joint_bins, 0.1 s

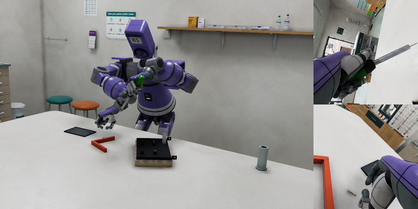R joints 126 1 -107 69 69 -108 138, 590 -39 801, 3 -10 -99, 30 -95 11, 4, tips 18 33 106, 18 61 108, 7 44 74, -10 40 66. L joints 122 34 -61 67 58 -57 -25, 777 213 1028, 55 31 -78, -67 72 -19, 0, tips 65 -95 79, 21 -31 72, 5 -28 60, -11 -25 55. Torso joints 291. Base. Camera 2004 725 1324, -92 -31 -23, -33 94 4

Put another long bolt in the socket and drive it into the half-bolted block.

127 127 128 127 128 128 128 11 128 128 128 128 128 128 128 128 128 128 128 128 128 133 124 130 120 131 126 0 128 128 128 128 128 128 128 128 128 128 128 128 128 128 128 128
